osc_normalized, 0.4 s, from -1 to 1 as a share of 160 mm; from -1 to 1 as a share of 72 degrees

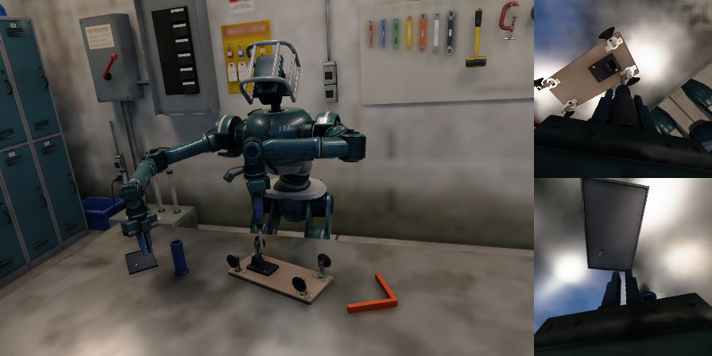R 564 -313 59, 6 10 -99, -91 40 -1, 10. L 460 66 181, 2 -2 -100, -86 -51 0, 35. Base. Camera 1493 541 677, -87 -36 -32, -35 93 -10

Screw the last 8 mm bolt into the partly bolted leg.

[0.146, -0.203, -0.089, -0.050, 0.059, -0.423, 0.82, 0.000, 0.000, 0.000, 0.000, 0.000, 0.000, 1.00, 0.000, 0.000, 0.000]
